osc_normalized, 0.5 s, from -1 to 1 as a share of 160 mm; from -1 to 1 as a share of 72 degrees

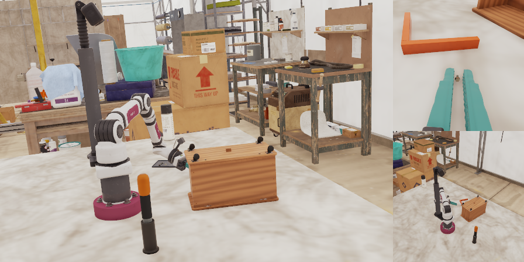R 385 229 13, 65 -66 -37, -71 -70 0, 12. Camera -60 -1504 608, 23 95 -22, 96 -25 -8

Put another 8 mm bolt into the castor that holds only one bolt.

[0.000, 0.000, 0.000, 0.000, 0.000, 0.000, 0.99]
